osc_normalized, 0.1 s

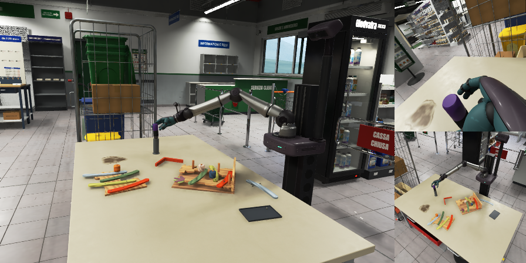R 740 -476 181, 79 30 -54, 33 -94 -3, 70, tips 15 4 125, 24 89 125, 6 89 125, -10 40 67, -21 39 59. Base. Camera 1203 1310 573, -38 -90 -22, -92 39 3

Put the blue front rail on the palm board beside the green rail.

[-0.036, -0.011, 0.014, 0.000, 0.000, 0.000, -0.45, 0.000, 0.000, 0.000, 0.000, 0.000, 0.000, 0.000, 0.000, 0.000, 0.000, 0.000, 0.000, 0.000, 0.000, 0.000, 0.000, 0.000, 0.000]
